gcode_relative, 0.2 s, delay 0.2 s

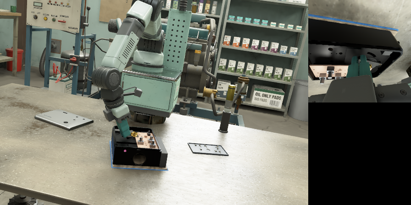R 459 15 82, -33 30 -90, -72 -69 3, 6. Camera 1536 284 501, -95 -16 -26, -20 97 14

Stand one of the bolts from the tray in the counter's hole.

G91 G1 X-0.2 Y-0.1 Z-0.4 A0.0 B0.0 C0.0 S0.0
